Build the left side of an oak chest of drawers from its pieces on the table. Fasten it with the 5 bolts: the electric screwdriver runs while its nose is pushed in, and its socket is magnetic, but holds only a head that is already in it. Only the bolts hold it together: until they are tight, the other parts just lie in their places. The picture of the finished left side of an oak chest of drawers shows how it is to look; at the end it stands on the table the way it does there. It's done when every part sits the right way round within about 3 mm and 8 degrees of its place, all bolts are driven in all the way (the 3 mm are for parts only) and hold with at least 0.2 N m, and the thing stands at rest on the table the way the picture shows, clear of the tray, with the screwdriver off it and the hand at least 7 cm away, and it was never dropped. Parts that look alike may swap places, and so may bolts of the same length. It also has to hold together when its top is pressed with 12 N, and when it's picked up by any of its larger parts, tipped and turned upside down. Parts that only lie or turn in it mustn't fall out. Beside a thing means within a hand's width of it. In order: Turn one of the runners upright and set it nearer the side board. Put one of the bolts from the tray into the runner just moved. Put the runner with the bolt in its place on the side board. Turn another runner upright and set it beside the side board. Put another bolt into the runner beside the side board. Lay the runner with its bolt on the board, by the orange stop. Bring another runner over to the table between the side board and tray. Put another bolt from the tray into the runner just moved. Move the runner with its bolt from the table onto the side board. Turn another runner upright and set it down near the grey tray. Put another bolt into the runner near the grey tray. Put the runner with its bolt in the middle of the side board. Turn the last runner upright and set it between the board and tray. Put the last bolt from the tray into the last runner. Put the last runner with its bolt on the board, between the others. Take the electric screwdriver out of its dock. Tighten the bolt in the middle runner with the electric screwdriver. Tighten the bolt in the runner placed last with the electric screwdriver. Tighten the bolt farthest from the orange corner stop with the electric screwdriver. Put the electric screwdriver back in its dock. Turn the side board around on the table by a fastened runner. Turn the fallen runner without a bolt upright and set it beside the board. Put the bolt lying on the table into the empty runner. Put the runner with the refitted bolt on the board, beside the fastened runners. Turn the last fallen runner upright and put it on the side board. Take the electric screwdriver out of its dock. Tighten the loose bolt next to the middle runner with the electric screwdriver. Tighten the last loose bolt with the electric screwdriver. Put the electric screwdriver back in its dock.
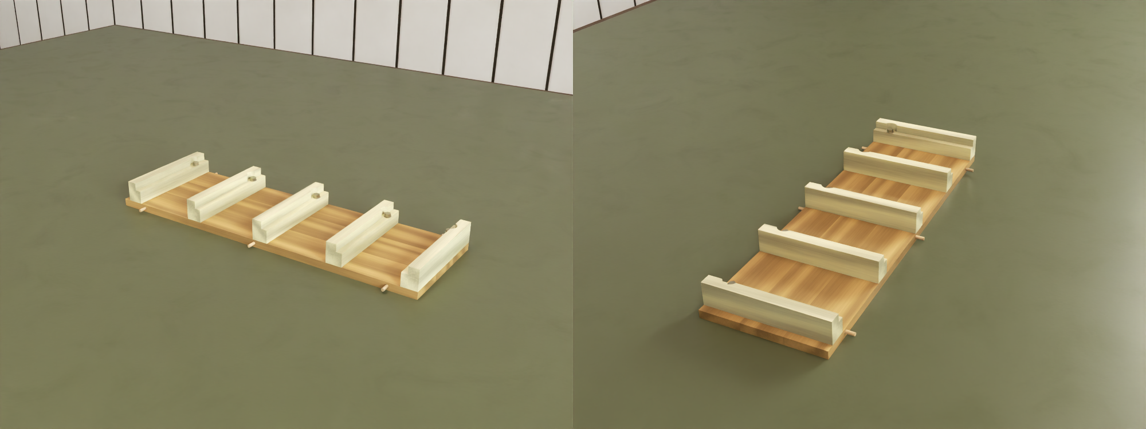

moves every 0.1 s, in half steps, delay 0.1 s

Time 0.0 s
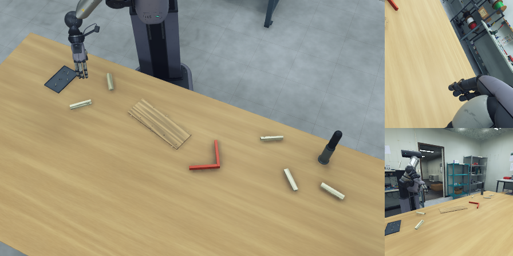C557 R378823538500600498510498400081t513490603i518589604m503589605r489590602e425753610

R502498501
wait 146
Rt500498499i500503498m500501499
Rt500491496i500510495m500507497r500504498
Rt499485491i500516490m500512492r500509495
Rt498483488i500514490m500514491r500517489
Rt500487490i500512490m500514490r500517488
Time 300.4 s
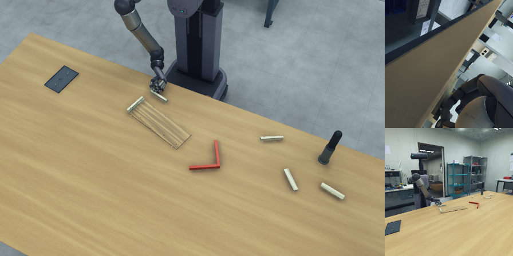C557 R446879549448531420584500446000t514532591i516543592m505537559r492534553e420797605

R503492502504500501500
R506496505507500500500
R508498506510500500500
R508500506510500500500
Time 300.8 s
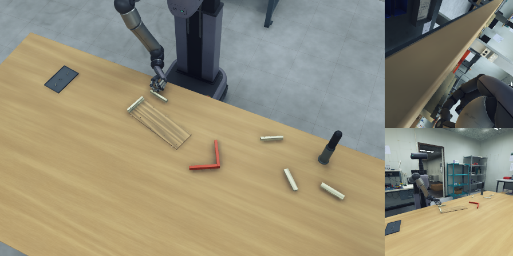C557 R446878550448533421584502446000t514532591i516543592m505537559r492534553e420795605

R506500505510500500500
R505502504
R503502502506500499500
R503504500
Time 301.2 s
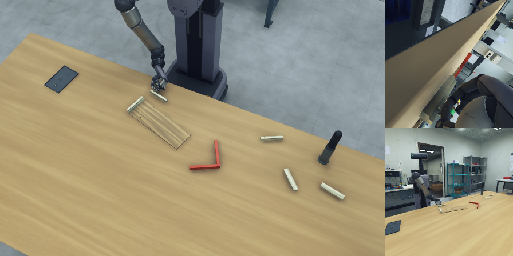C557 R447879550448537423584504446000t514532591i516543592m505537559r492534553e420794606

R500502497503500500500
R500504497
R497504498
hold
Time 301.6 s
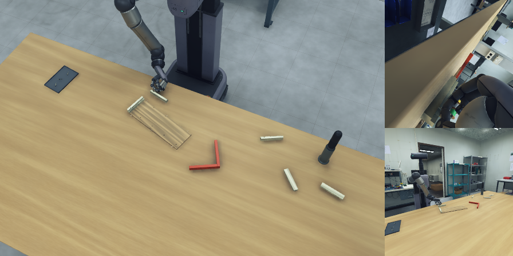C557 R447880550448538423584505446000t514532591i516543592m505537559r492534553e420794605

R497502498e493506502
hold
R500500497
hold
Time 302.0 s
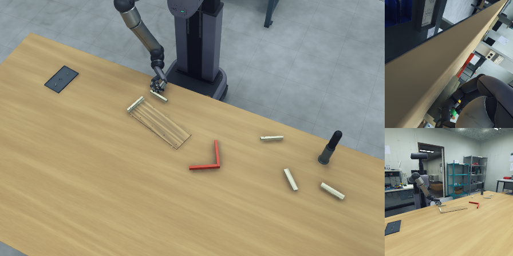C557 R446880549448538423584505446000t514532591i516543592m505537559r492534553e419795606

hold
hold
hold
hold
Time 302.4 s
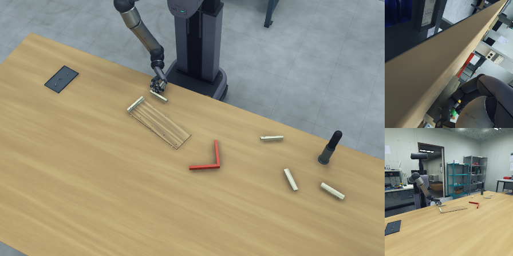C557 R446880549448538423584505446000t514532591i516543592m505537559r492534553e419795606

R502500501
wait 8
R500496503497500500500
R500494503
R500492503494500501500
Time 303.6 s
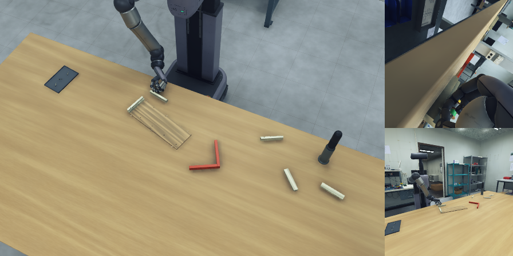C557 R446880550448537423584505446000t514532591i516543592m505537559r492534553e419795606

R502490501492500501500
R500492500490500500500
R498494499490500500500
R497498498490500500500
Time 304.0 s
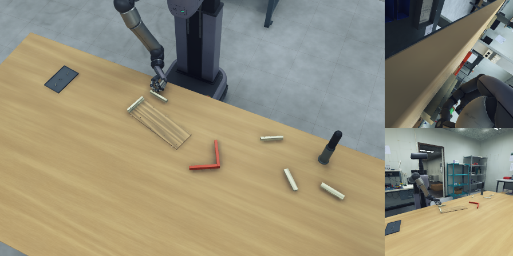C557 R446879550448534421584502446000t514532591i516543592m505537559r492534553e419796606

R498498496
R500500497
R500502497
R500502500
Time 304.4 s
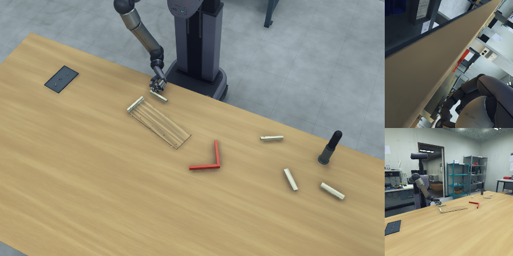C557 R446878549448531420584500446000t514532591i516543592m505537559r492534553e419797605

hold
hold
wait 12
R501504498
R501506498
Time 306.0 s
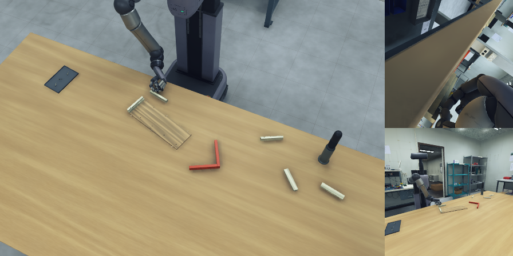C557 R445879549448531420584500446000t514532591i516543592m505537559r492534553e419797605

R501506498
hold
hold
R503500500t500502499
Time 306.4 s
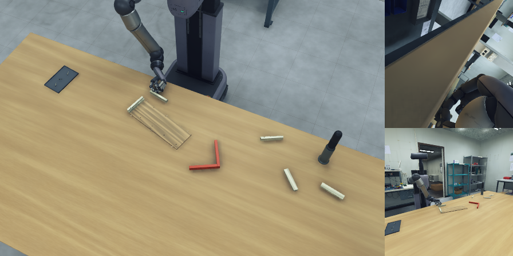C557 R445880549448531420584500446000t514532591i516543592m505537559r492534553e419798605

hold
hold
hold
hold
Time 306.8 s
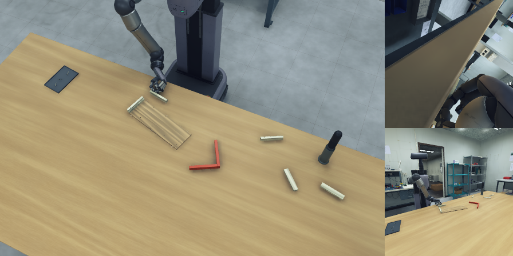C557 R445880549448531420584500446000t514532591i516543592m505537559r492534553e419798605

hold
hold
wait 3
Rt500501500i500499500
Rt500499500i500501500
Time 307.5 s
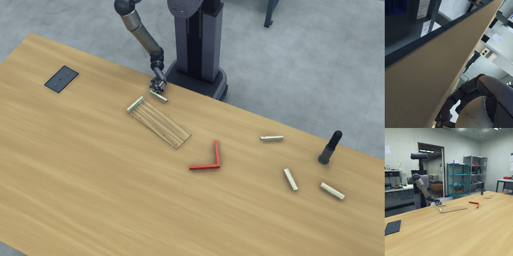C557 R446880549448531420584500446000t514532591i516543592m505537559r492534553e419798605

Rt500498500i500502500
Rt500496500i500503500
Rt500496500i499507500m500500501r500500501
Rt500498500m500500502
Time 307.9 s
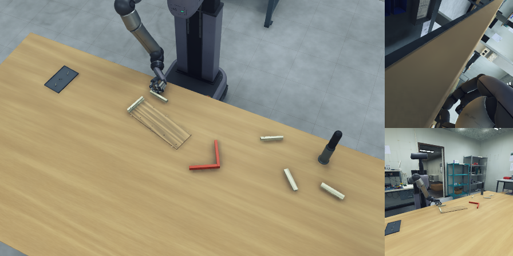C557 R446880549448531420584500446000t514529591i516547592m505537559r492534553e419798605

Ri499504500r500500502
Rm500500502
R502494501
R502486501503500500500r500500501
R503480502513500500500
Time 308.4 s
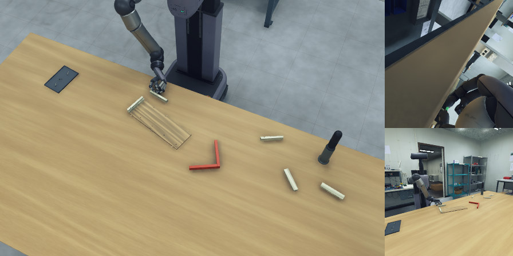C557 R446880549448531420584500446002t514529591i515551592m505536562r492534555e419797605

R505476504524502498500
R508476506535502496500
R508476506541502496500e501430526
R507476508540502497500
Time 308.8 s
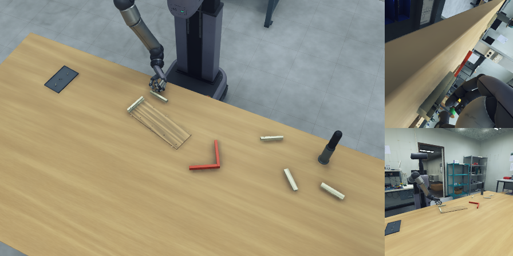C557 R446877549448542426584507446003t514529591i515551592m505536562r492534555e420788608

R507480508535502496500
R505486506524502498500
R505492504514500498500
hold
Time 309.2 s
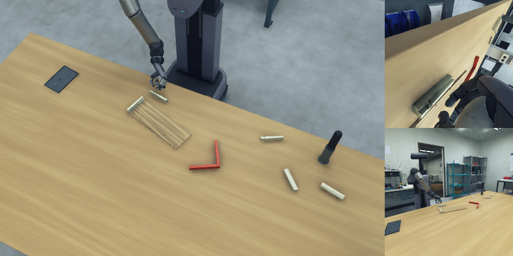C557 R447874550448556435583515447003t514529591i515551592m505536562r492534555e421780611

hold
hold
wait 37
Ri500501500
Rt500493506i499510504m500501505r500500502
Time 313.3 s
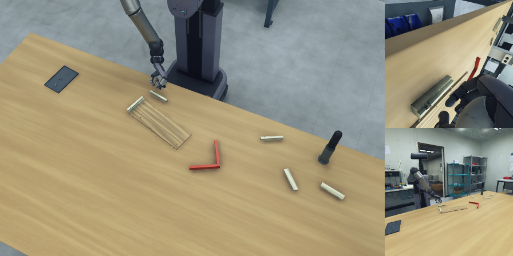C557 R447874550449557436584516447003t514529591i515551592m505536562r492534555e421780611

Rt500473513i497527509m499513524r499503517
Rt500455507i500543503m497546534r498529539
Rt498451494i501544496m497566524r497561536
Rt497465488i503528492m499562504r499573513
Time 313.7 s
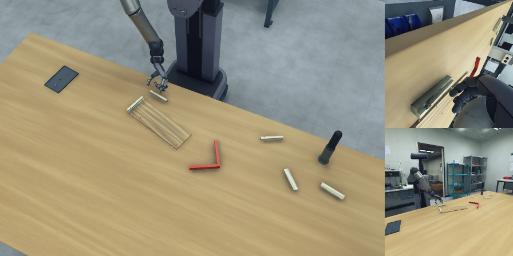C557 R447874550449557436584516447081t514487601i514593598m503575598r490558595e421780611

Rt499482489i504517492
Ri503508495
Rt501497496r500507495
Rt500499498
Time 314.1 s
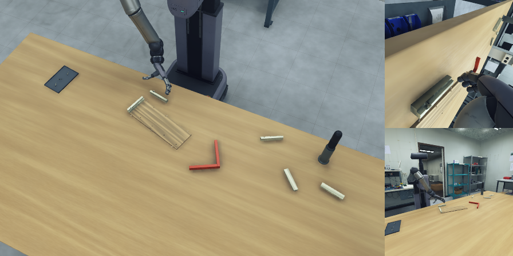C557 R447874550449557436584516447081t513469590i517609590m503611591r489610588e421780611

hold
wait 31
R500496500500502500500t500503503i500495504m501495504r500495505
R500488500504508498500t500510508i500488509m501488509r500488510
R499478502506514495500t500511509i500488509m500488509
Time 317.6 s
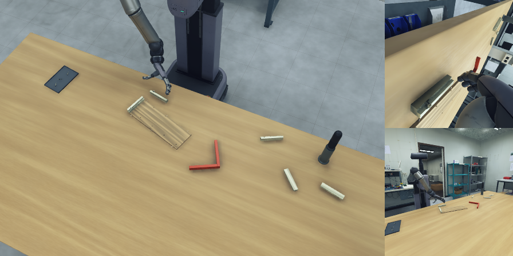C557 R447874550448557437583516446081t513472592i517605594m504606595r489606592e421779611

R499472504510522490500t500509507i500488508m500488508r500488508
R495468506514532485500t500505503i500488507m500488507r500487507
R493470510517540480500t500504502i500489506m500488505r500487505e517462518
R490472513518548476500t500505503i500488504m500488503r500488502
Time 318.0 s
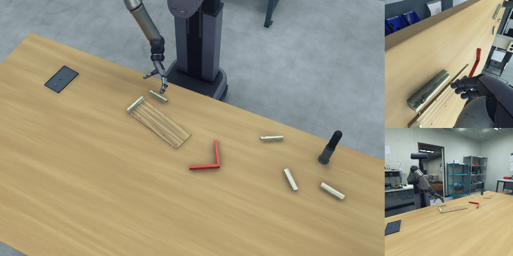C557 R446870551444565449575514435081t513481599i517590604m503591604r489590602e424774614

R490476517519552472500t500507504i500489502m500489501r500489500
R487480520518556469500t500508503i500489500m500487500r500488500
R487484520517556468500t500512503i500489500m500488500r500487500
R484486521514558465500t500512502i500489500m500488500r500487500e493484520
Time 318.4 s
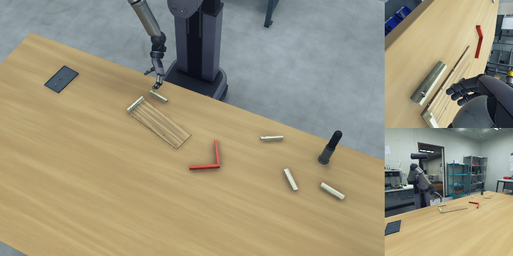C557 R443867555444579474554511417072t512491603i517576605m504575605r490575602e426768617

R482490521511558466500t500511501i500488500m500488500r500488500
R480494523508558463500t500513500i500489500m500489500r500495500
R482496521505558464500t500512500i500495500m500495500r500495500
R483498522502558464500t500512500i500496500m500497500
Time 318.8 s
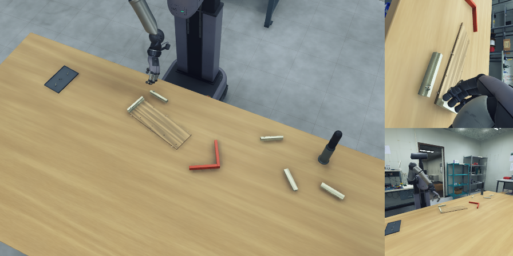C557 R440867560457590495526507404044t512506604i517563606m504563605r490565602e422767620

R482500524499558464500t500507500i500499500r500497500
R479502524496556465500t500506500i500494499m500496499
R479506524492556467500t501515498i500490498m500494499e447516518
R482508524491554468500t502525494i500485496m500492498
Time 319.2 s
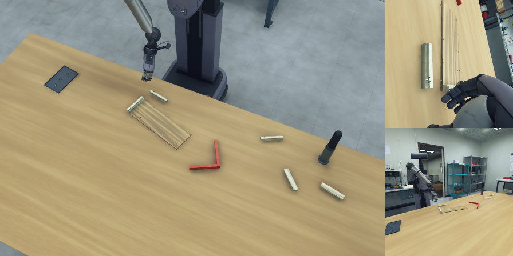C557 R437868565476597504495503400029t513517604i517557605m504559605r490562602e416768622

R484512521489548472500t502524493
R487512518489544474500t499492502i500509502m500505501
R489514514488538479500
R492514514490532483500
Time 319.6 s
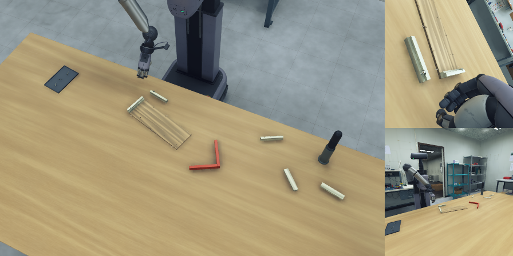C557 R435870568492600503470500405021t513524604i517557605m504559605r490562602e409772624

R494514511492524487500t500493501
R497514508494518491500
R498510503496512495500
hold
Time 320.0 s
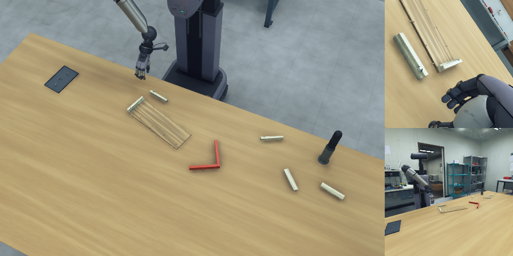C557 R435873570499600499458499409031t513518605i517561605m504561605r490562602e406775624

R502500501498502499500
hold
hold
hold
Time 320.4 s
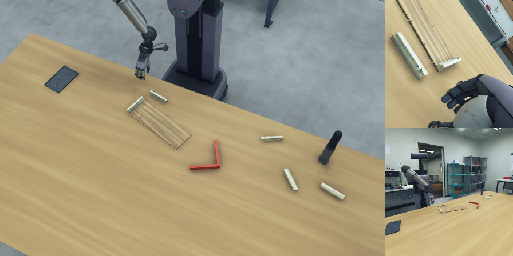C557 R435873570500600499458498409031t513518605i517561605m504561605r490562602e405775624

B501501500
R503500500 B505508500
B513520500
B521532500
R506502492 B526540500
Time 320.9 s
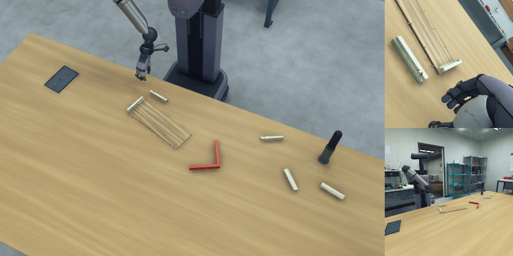C557 R440873563500600498458498409031t513518605i517561605m504561605r490562602e410775616

B527542499
B524537499
B517525500
B507511500
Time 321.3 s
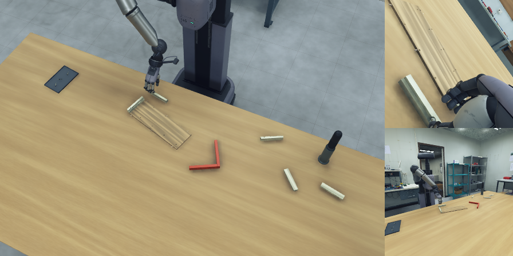C557 R449873546499600499458499409031t513518605i517561605m504561605r490562602e420775601

hold
hold
hold
hold
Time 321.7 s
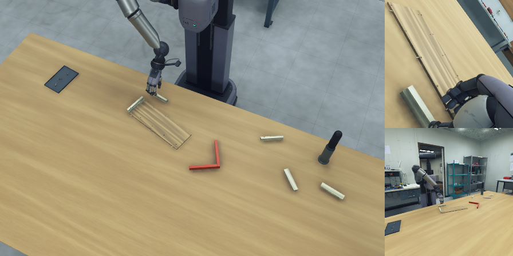C557 R449873546500600498458498409031t513518605i517561605m504561605r490562602e420775601

hold
hold
hold
hold
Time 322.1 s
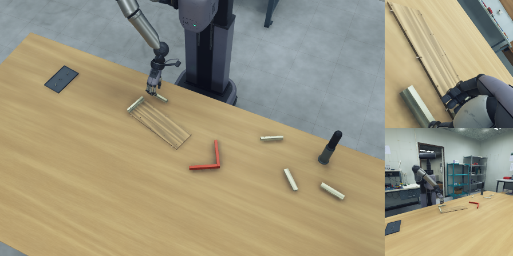C557 R449873546499600499458498409031t513518605i517561605m504561605r490562602e420775601

hold
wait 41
R502506501
R503518500
R503534500
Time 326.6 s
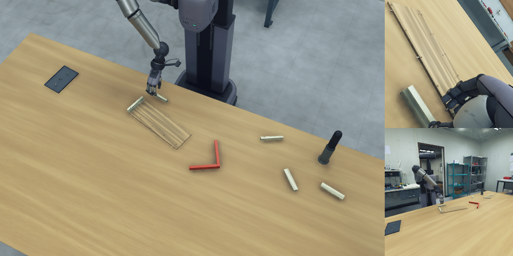C557 R450874546499600499458498409031t513518605i517561605m504561605r490562602e420776600

R503544500
R503546500500498500500
R502538501
R500526500
